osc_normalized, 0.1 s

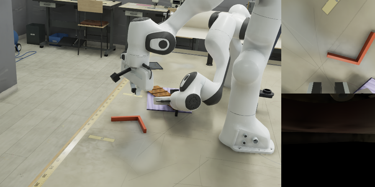R 380 127 41, 43 -82 -37, 88 47 0, 13. L 481 470 200, 0 0 -100, 68 -74 0, 17. Camera 202 1715 701, 19 -91 -37, -97 -23 7

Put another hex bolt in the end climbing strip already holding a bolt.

[0.000, -0.008, 0.076, 0.012, -0.001, -0.014, 0.68, 0.000, 0.000, 0.000, 0.000, 0.000, 0.000, 0.59]
